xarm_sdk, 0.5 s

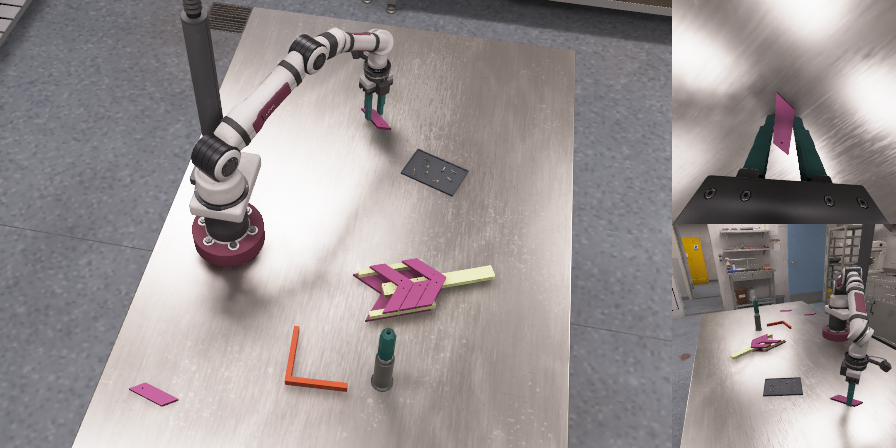R 272 467 18, 0 0 -100, 73 68 0, 27. Camera 445 -1022 1514, -11 59 -80, 98 19 1
arm.set_servo_cartesian([272.2, 466.5, 17.9, 179.8, 0.1, 132.8])
arm.set_gripper_position(286)

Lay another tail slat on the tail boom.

arm.set_servo_cartesian([281.2, 438.7, 32.2, 180.1, 0.2, 134.3])
arm.set_gripper_position(223)
